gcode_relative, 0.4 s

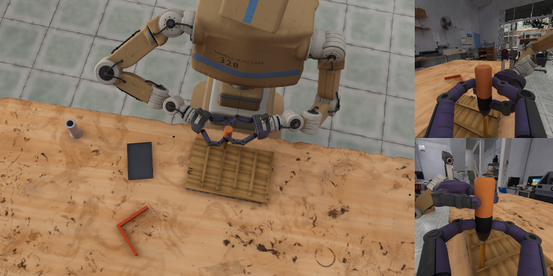R 354 -26 147, 39 92 -4, 92 -39 0, 23, tips 0 -21 131, 0 19 130. L 351 -27 189, 36 -93 0, -93 -36 0, 23, tips 0 20 145, 0 -19 145. Base. Camera 995 -35 1742, -37 -4 -93, -16 99 2

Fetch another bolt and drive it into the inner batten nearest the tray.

T1 G91 G1 X0.0 Y-0.4 Z-1.5 A0.0 B0.0 C0.0 S7.9
T2 G91 G1 X0.0 Y-0.9 Z-0.6 A0.0 B0.0 C0.0 S8.3
